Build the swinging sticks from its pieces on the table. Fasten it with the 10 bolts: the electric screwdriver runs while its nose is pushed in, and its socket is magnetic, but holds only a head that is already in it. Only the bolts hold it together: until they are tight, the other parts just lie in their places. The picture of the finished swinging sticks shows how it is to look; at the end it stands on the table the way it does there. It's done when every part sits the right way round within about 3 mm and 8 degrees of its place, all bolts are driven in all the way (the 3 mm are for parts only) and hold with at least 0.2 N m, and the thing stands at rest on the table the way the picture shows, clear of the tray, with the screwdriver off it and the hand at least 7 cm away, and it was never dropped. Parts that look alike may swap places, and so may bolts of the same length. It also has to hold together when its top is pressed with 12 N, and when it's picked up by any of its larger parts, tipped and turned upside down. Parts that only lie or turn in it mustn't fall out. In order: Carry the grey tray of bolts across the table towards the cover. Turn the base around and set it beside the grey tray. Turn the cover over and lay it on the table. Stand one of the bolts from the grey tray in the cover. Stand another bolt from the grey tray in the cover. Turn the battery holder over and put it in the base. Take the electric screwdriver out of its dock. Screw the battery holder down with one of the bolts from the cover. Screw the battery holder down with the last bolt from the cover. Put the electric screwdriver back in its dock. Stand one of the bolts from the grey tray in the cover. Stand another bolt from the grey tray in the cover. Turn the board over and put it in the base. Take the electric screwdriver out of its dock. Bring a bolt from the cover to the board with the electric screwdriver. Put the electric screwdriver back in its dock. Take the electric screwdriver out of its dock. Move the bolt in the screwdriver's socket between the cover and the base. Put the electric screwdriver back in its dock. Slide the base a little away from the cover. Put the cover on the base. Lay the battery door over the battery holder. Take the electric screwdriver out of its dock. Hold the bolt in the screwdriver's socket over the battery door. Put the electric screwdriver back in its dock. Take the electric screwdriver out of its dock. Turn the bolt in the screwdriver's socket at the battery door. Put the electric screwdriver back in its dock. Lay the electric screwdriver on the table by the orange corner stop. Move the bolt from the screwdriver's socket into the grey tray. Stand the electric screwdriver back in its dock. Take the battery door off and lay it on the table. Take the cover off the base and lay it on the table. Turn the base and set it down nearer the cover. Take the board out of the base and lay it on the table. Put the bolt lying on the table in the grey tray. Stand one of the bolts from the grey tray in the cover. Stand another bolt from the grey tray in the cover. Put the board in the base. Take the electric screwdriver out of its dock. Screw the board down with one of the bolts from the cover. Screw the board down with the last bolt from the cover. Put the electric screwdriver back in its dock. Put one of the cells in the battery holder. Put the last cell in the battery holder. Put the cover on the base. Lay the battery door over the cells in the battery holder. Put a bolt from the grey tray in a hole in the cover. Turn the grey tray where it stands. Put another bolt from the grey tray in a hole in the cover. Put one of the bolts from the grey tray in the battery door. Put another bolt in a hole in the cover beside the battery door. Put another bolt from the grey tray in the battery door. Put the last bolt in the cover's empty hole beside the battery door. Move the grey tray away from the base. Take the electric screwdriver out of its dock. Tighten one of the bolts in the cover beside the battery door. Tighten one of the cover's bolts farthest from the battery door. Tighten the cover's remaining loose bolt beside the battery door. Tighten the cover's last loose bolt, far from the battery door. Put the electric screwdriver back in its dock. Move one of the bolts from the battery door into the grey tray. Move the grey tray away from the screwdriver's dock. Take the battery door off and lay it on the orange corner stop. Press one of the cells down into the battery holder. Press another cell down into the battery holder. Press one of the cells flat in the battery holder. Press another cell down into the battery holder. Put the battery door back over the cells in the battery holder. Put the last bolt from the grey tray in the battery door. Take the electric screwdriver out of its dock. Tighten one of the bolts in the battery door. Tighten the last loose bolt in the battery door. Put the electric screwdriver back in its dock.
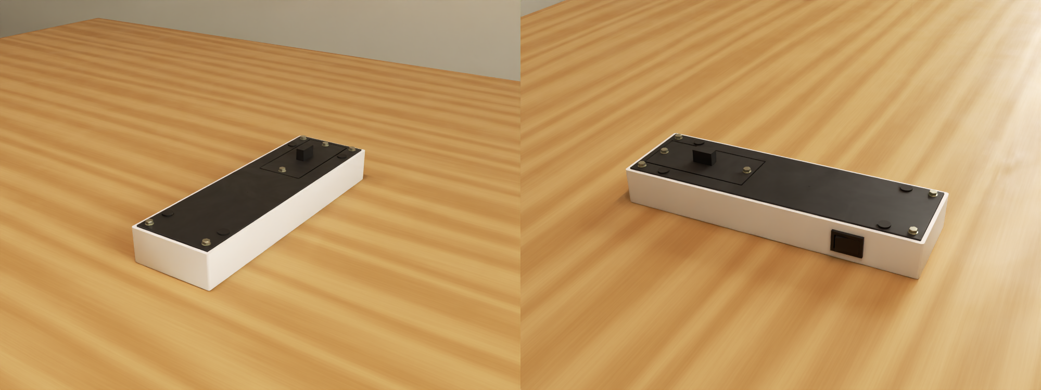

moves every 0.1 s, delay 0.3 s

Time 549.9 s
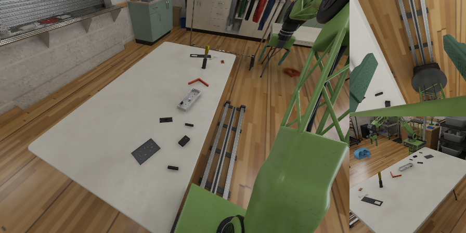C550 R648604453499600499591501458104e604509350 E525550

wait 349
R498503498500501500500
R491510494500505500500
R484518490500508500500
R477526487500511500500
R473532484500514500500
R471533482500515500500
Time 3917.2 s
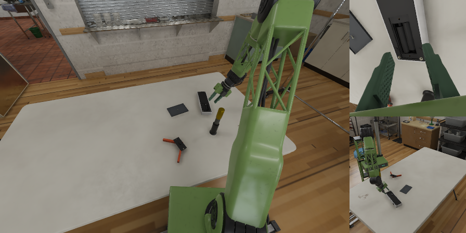C548 R567666439455589497589545505043e580512380 E502548

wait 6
R500502500
R500509501
R501517501
R500519500
R499518499
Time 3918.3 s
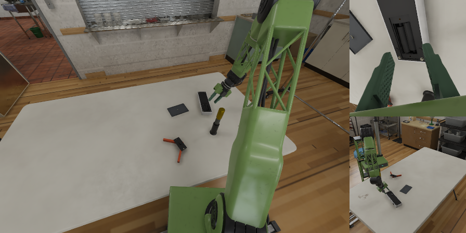C548 R567667440455589497589545505043e580512380 E502548

R497515499
R497513500
R496512499
R496513499
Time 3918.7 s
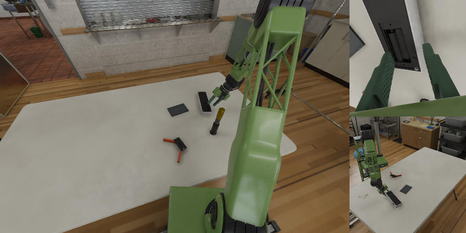C548 R567675439455589497589545505043e581517384 E502548

R496511500
R497509500
R498506500
hold
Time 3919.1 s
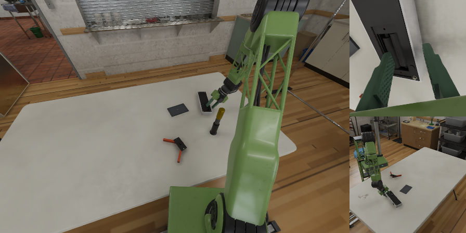C548 R565680439455589497589545505043e581520388 E502548

hold
R500500500
hold
hold
hold
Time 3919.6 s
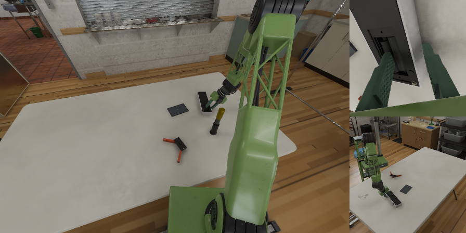C548 R564682439455589497589545505043e581522389 E502548

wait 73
R500502500
R499503500
hold
hold
R500500500
hold
hold
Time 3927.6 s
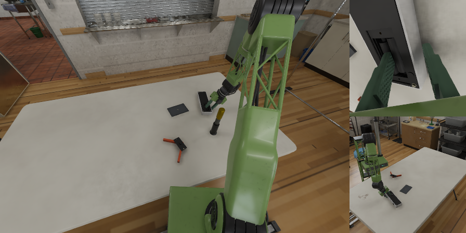C548 R564683439455589497589545505043e581523390 E502548

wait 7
R499501501
R499502501
R499503500
hold
R499502500
hold
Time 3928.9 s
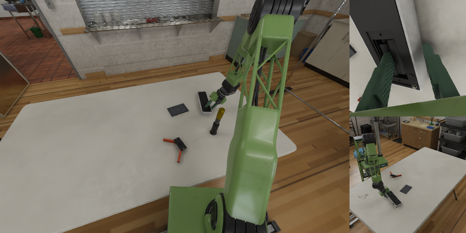C548 R564684439455589497589545505043e581523390 E502548

hold
hold
hold
hold
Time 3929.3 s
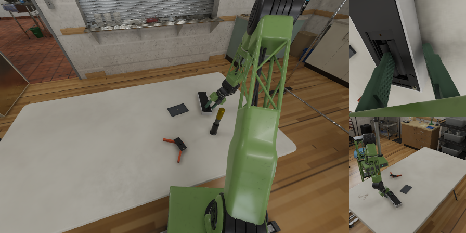C548 R563684439455589497589545505043e580524391 E502548

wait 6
R500501500500500500494
hold
hold
hold
hold
hold
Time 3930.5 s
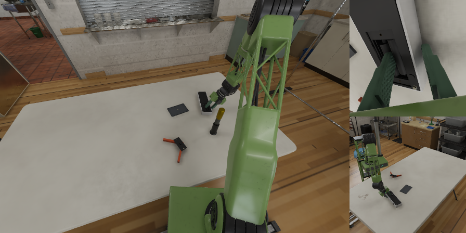C548 R563684439454589497589546505039e581524391 E502548

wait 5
R500501500
hold
R500500500
hold
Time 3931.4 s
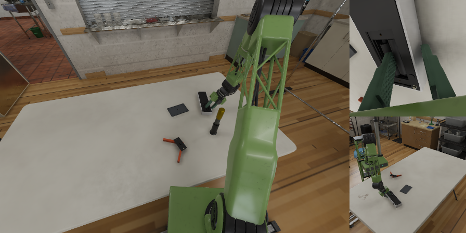C548 R563684439454589497589546505038e581524391 E502548

R500500500
hold
R500499500
hold
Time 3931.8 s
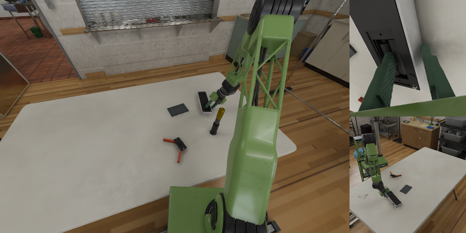C548 R563684439455589497589545505038e581523391 E502548

hold
hold
hold
hold
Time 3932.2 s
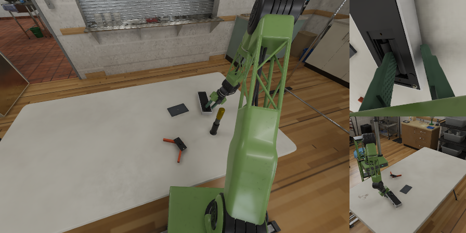C548 R563684439455589497589545505037e580523390 E502548

hold
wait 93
R501500500500500500506
hold
R500499501
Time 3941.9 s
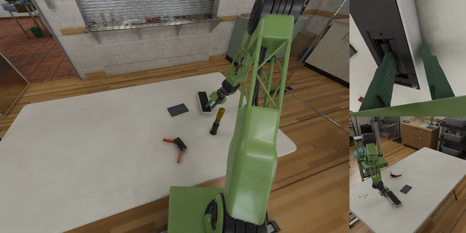C548 R563684439455589497589545505037e580523390 E502548

hold
R500500500
hold
R500501500
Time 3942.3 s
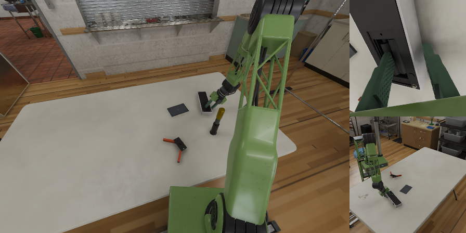C548 R564683440455589497589545505043e581523390 E502548

R499502500
R499502499
R499501499
R499501500
hold
R500500500
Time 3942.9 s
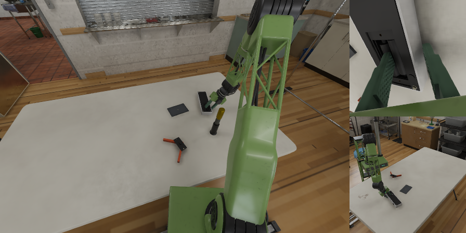C548 R563684439455589497589545505043e580523391 E502548

hold
hold
hold
hold
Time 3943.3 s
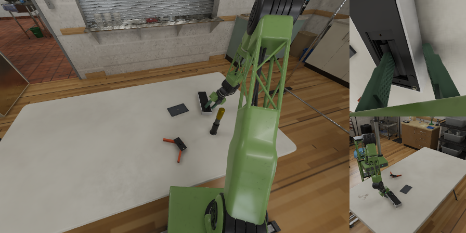C548 R563684439455589497589545505043e580524391 E502548

hold
hold
hold
hold
hold
R500500500500500500493
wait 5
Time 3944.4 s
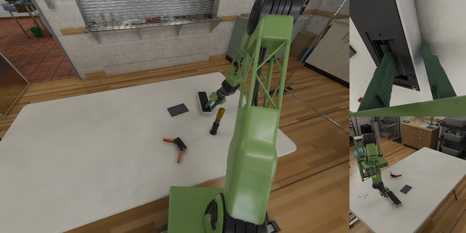C548 R563684439455589497589545505039e580524391 E502548

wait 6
R501500500
hold
R501499500
hold
R501499500
R501499500
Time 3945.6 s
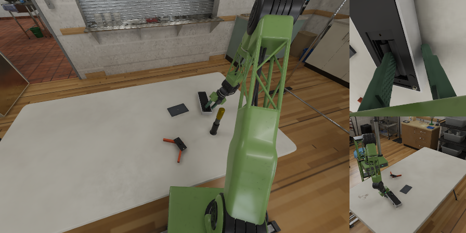C548 R563684439455589497589545505039e580524391 E502548

hold
hold
hold
hold
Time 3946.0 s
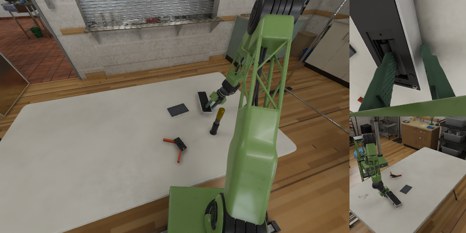C548 R564684439455589497589545505037e581523391 E502548

hold
hold
hold
hold
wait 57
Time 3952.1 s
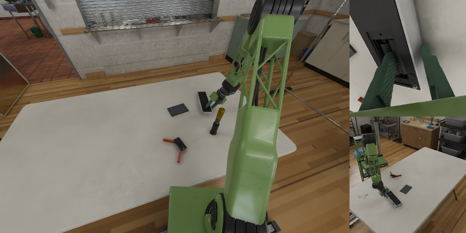C548 R564684439455589497589545505037e581523390 E502548

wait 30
R500500500500500500506
hold
R500499500
hold
R500500499
R500502499
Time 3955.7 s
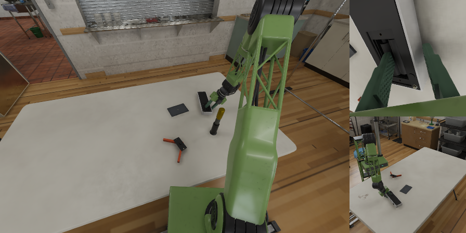C548 R564684439455589497589545505043e581523390 E502548

hold
R500501501
R499501501
hold
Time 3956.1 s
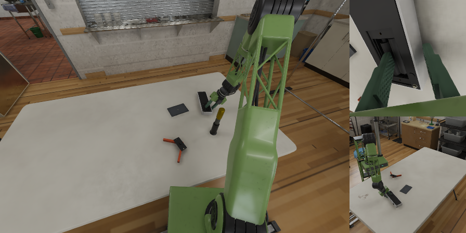C548 R564684439455589497589545505043e581523390 E502548

hold
hold
hold
hold
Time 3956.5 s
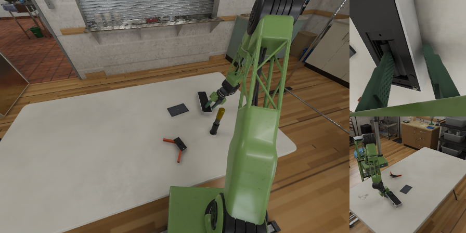C548 R563684439455589497589545505043e581524391 E502548

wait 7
R500501500500500500493
hold
hold
hold
hold
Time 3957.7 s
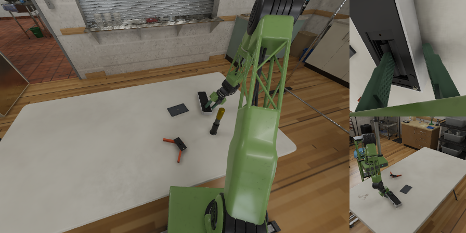C548 R563684439455589497589545505042e581524391 E502548

hold
R500500500500500499507
hold
hold
hold
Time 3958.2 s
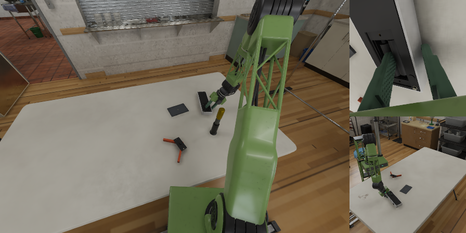C548 R563684439455589497589546505039e581524391 E502548

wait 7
R500500499
hold
hold
R501499499
R501498499
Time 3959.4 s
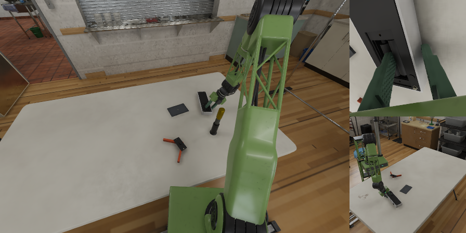C548 R563684439455589497589545505039e580523391 E502548

hold
hold
hold
hold
